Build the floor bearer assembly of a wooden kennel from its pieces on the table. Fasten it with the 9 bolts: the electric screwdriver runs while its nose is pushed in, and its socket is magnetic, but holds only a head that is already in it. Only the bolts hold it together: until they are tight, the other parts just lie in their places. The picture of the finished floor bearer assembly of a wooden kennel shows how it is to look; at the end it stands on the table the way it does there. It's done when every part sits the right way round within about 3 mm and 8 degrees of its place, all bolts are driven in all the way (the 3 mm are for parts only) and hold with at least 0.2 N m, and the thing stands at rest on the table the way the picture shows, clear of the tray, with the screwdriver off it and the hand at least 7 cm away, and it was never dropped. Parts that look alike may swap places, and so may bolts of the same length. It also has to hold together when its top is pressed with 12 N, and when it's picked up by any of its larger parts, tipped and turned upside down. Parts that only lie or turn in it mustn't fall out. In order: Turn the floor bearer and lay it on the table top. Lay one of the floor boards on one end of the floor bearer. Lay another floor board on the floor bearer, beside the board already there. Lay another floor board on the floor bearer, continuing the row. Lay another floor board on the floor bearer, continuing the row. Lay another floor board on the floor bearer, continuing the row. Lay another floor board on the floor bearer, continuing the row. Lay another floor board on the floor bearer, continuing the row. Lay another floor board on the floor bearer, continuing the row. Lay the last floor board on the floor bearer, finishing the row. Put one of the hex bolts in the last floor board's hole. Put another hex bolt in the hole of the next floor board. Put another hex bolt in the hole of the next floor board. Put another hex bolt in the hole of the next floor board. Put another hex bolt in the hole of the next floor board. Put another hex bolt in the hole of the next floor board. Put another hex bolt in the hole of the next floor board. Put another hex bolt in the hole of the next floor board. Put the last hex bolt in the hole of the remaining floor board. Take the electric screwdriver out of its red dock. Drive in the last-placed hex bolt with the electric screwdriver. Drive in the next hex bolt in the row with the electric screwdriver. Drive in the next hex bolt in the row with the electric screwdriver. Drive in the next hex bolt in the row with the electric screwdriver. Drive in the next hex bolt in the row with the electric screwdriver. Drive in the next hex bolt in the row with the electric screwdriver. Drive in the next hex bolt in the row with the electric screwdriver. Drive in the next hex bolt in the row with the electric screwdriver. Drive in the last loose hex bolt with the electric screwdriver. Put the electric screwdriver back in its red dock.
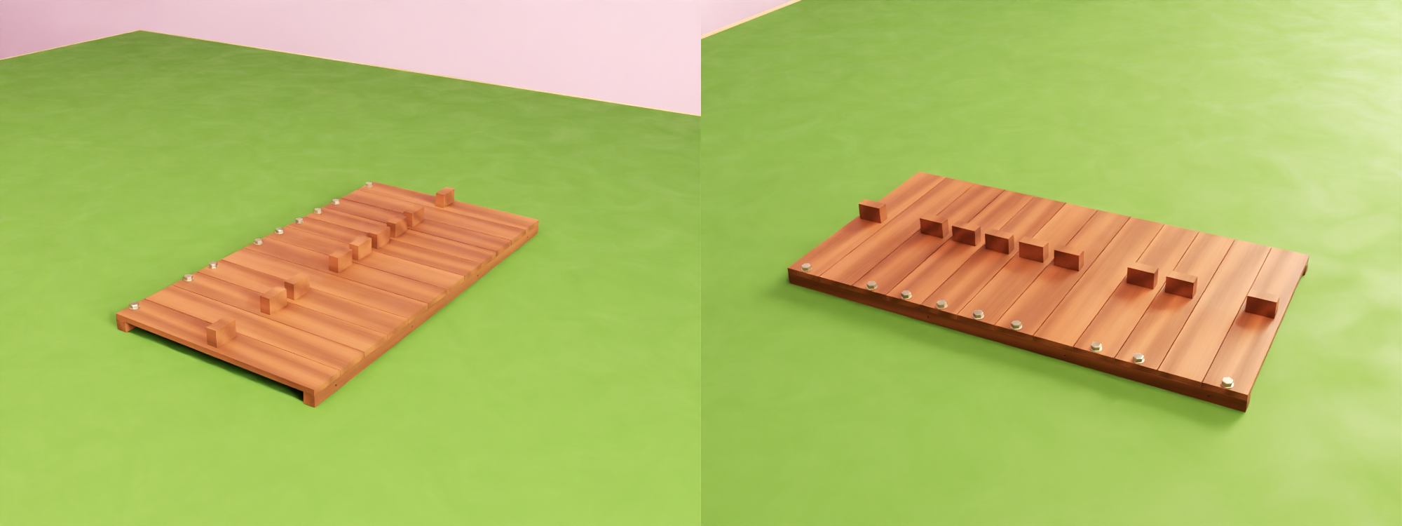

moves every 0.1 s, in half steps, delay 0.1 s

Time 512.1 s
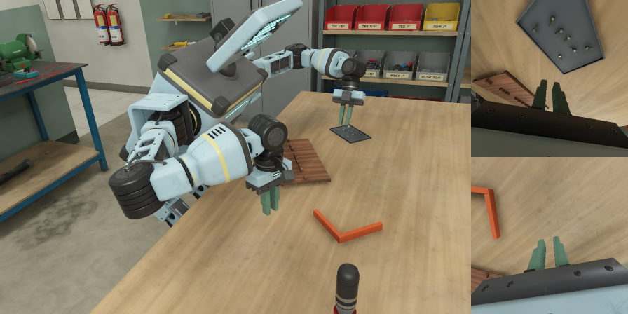C528 R511642451500600500422500438017e440602423 L595651593478587456589499455013e561602676

L525512545479428506500
L518526536484444504500
L511536521491466500500
L505534509496486500500
L501524502
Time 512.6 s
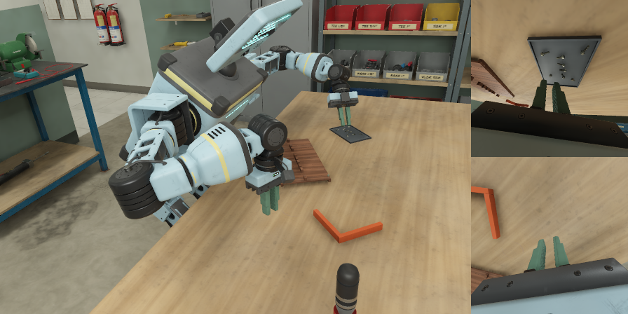C528 R511642451500600500422500438017e440603423 L600657602502579439600500504013e545606690

L500512500
hold
hold
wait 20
L501502493
L502506481
